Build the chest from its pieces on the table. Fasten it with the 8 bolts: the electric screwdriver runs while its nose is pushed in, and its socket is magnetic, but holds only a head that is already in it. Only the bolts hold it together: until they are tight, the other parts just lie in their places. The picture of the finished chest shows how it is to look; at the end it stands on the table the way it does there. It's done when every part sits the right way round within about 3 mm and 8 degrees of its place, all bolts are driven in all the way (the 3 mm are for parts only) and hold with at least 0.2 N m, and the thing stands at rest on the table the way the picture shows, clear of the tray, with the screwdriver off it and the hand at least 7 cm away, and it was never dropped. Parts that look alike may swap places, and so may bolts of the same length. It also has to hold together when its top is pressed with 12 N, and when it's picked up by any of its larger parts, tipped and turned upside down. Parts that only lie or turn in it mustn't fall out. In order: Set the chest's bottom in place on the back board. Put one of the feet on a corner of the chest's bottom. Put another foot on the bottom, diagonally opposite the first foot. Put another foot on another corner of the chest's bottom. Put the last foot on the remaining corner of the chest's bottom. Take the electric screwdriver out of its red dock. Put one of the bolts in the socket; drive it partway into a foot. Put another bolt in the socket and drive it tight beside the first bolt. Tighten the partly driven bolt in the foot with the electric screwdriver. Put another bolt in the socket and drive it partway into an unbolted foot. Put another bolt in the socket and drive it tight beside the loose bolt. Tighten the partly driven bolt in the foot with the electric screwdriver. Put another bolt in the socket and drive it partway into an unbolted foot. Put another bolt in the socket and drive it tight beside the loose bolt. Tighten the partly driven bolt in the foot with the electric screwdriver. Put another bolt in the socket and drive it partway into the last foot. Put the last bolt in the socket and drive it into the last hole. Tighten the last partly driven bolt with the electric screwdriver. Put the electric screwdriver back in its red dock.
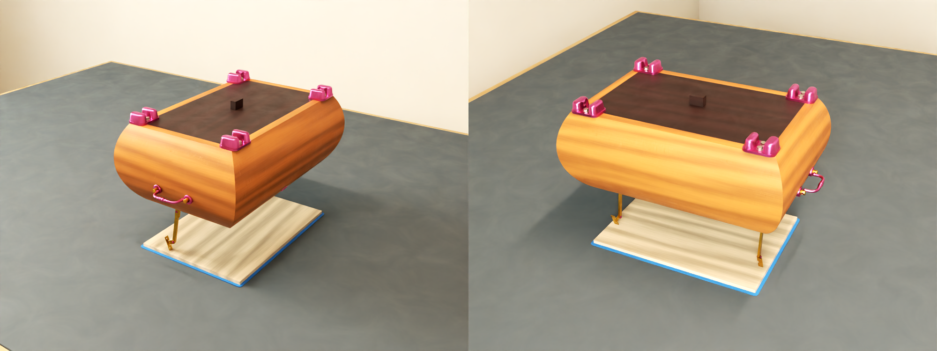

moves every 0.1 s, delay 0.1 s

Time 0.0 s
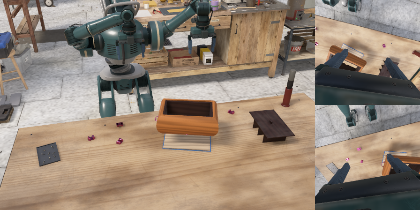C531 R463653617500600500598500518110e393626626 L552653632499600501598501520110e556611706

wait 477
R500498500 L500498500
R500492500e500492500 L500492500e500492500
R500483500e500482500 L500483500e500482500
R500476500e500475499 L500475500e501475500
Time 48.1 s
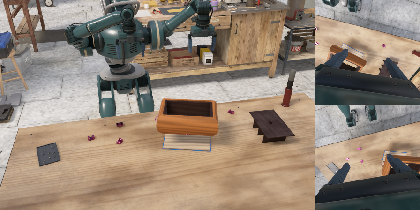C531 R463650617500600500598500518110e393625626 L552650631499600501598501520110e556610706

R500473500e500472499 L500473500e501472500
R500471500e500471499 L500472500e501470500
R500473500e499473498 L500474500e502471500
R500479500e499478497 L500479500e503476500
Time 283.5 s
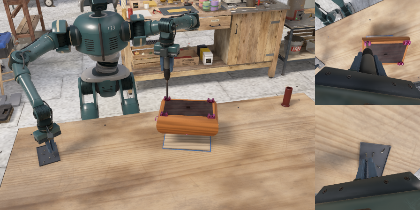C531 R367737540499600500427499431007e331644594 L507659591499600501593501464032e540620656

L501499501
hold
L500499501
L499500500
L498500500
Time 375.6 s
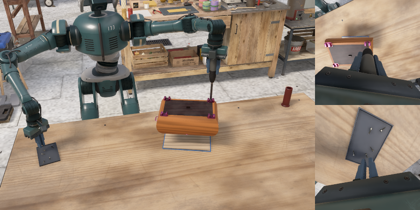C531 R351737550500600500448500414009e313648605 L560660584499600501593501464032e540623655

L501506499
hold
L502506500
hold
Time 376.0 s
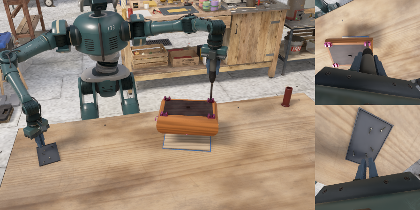C531 R351737550500600500448500414009e313648605 L560660584500600501593501464032e540623654

L502507501
hold
L501507500
hold
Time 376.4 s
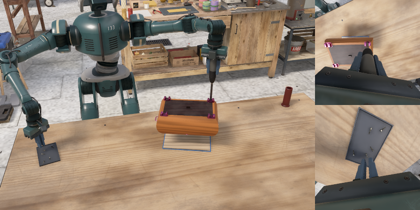C531 R351737550500600500448500414009e313648605 L560660584499600501593501464032e540623655

hold
hold
hold
Le502533492
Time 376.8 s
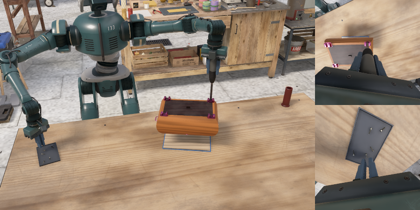C531 R351737550500600500448500414009e313648605 L560660584500600501593501464032e540624655

hold
R500500499
L503503501
L501498500
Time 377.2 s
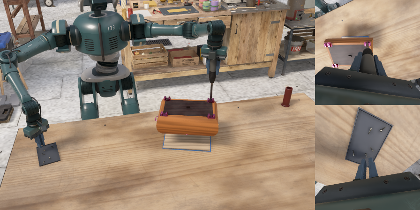C531 R351737550499600500448500414009e313648605 L560660584499600501593501464032e540631652

L500494500
L500490500
L499485499
L498484498
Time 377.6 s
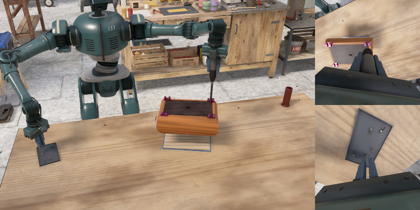C531 R351737550499600501448500414009e313648605 L560658584499600501593501464032e540630652

L499490498
L500496499
hold
hold
hold
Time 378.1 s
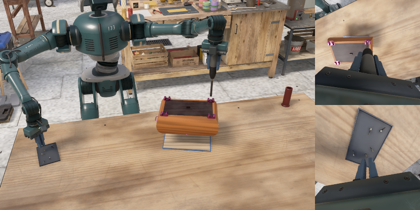C531 R351737550499600500448500414009e313648605 L560654583499600501593501464032e538628650

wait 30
R500504500
R501511500
R502515501
R501514501
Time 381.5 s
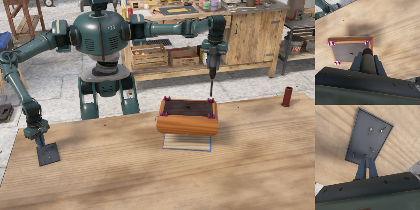C531 R351739550499600501448500414009e313649604 L560654583499600501593501464032e538628650

R501511501
R500508501
R500505500499500500500
hold
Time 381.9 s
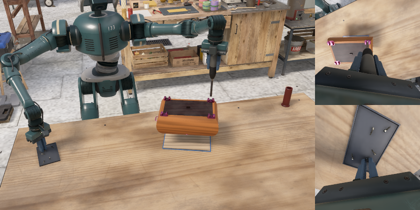C531 R352744551499600501448500414009e315651604 L560654583499600501593501464032e538628650

R500501500
hold
R500501500500500500491
hold
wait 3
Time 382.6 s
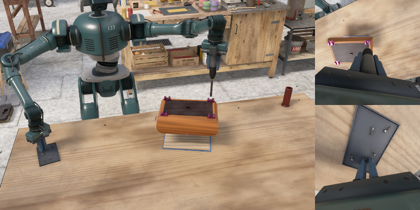C531 R352745551499600500448499414009e315652604 L560654583499600501593501464032e538628650

hold
hold
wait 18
R500499500 L497498500
R501492501501499499500 L490497501
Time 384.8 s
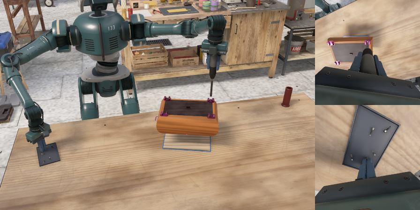C531 R352745551499600500448499414002e315652604 L560654583499600501593501464032e538628650

R506484503501498497500 L480495502e503499506
R521479508502496492500e495490502 L467492503e504494510
R535479514503493488500 L457490505e504488513
R545480516503492485500 L450491507e504487512
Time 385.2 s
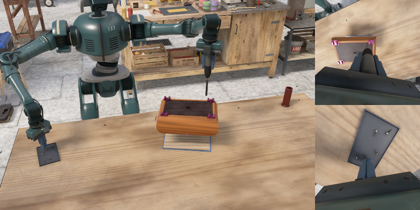C531 R355739552505600501451504413002e313649605 L552653584500600501593501464032e539627652

R549481517503492484500 L448492508e502487510
R551481516503492483500 L447491508
R552482516502491483500 L447491508e497486502
R552481516501491483500 L446490508
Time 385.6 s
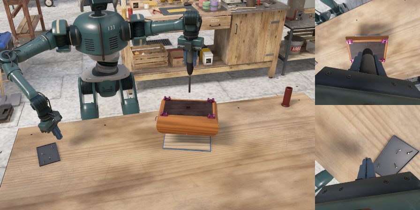C531 R375731559526596507464517408002e313648605 L531650587500600501593500464032e540623656

R551480517501492483500 L446489508e492485494
R550480517501492482500 L446490508
R549480516500492482500 L446491508e489486490
R549480516500493482500 L446491508e487481490
